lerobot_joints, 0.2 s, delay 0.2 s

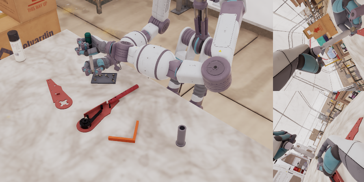R joints -5 15 -3 112 -22 2 133, 593 -201 947, 68 72 15, 73 -68 -5, 0, tips 20 50 133, 28 66 135, 9 55 83. L joints 76 29 -88 109 -48 -16 26, 661 -228 1123, 88 -48 1, 48 87 -9, 0, tips 47 -77 128, 29 -51 80, 7 -50 80. Torso joints 546. Base. Camera 1337 900 1970, -52 -54 -66, -70 71 -3
{"right_j1.pos": -5.2, "right_j2.pos": 15.3, "right_j3.pos": -3.1, "right_j4.pos": 112.3, "right_j5.pos": -22.3, "right_j6.pos": 1.9, "right_j7.pos": 133.4, "right_grip.pos": 0, "right_thumb_x.pos": 19.6, "right_thumb_y.pos": 49.5, "right_thumb_z.pos": 133.3, "right_index_x.pos": 28.1, "right_index_y.pos": 66.3, "right_index_z.pos": 135.2, "right_middle_x.pos": 8.7, "right_middle_y.pos": 54.6, "right_middle_z.pos": 82.7, "left_j1.pos": 75.9, "left_j2.pos": 28.7, "left_j3.pos": -87.7, "left_j4.pos": 108.7, "left_j5.pos": -47.6, "left_j6.pos": -15.7, "left_j7.pos": 26.3, "left_grip.pos": 0, "left_thumb_x.pos": 47.2, "left_thumb_y.pos": -77.0, "left_thumb_z.pos": 128.0, "left_index_x.pos": 29.2, "left_index_y.pos": -50.9, "left_index_z.pos": 80.0, "left_middle_x.pos": 7.2, "left_middle_y.pos": -50.2, "left_middle_z.pos": 80.2, "t1.pos": 545.6, "forward.pos": 0.0, "left.pos": 0.0, "turn_left.pos": 0.0}

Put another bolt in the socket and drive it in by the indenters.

{"right_j1.pos": -5.2, "right_j2.pos": 15.3, "right_j3.pos": -3.1, "right_j4.pos": 112.3, "right_j5.pos": -22.3, "right_j6.pos": 1.9, "right_j7.pos": 133.4, "right_grip.pos": 0, "right_thumb_x.pos": 23.0, "right_thumb_y.pos": 57.8, "right_thumb_z.pos": 130.0, "right_index_x.pos": 30.4, "right_index_y.pos": 55.9, "right_index_z.pos": 128.0, "right_middle_x.pos": 8.6, "right_middle_y.pos": 54.6, "right_middle_z.pos": 83.2, "left_j1.pos": 76.3, "left_j2.pos": 28.7, "left_j3.pos": -88.1, "left_j4.pos": 108.8, "left_j5.pos": -47.0, "left_j6.pos": -15.9, "left_j7.pos": 26.3, "left_grip.pos": 0, "left_thumb_x.pos": 46.1, "left_thumb_y.pos": -79.5, "left_thumb_z.pos": 125.7, "left_index_x.pos": 31.1, "left_index_y.pos": -58.9, "left_index_z.pos": 74.0, "left_middle_x.pos": 7.0, "left_middle_y.pos": -51.0, "left_middle_z.pos": 79.0, "t1.pos": 545.7, "forward.pos": 0.0, "left.pos": -0.1, "turn_left.pos": 0.0}
